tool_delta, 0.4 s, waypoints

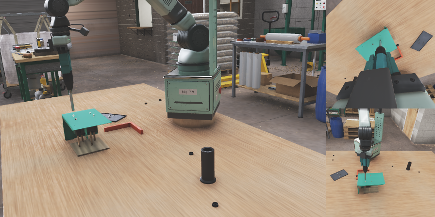R -368 172 1143, 2 100 1, -13 -1 99, 34. Camera 479, -2 29 96, 100 5 0

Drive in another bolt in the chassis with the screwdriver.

R501499509501501500466
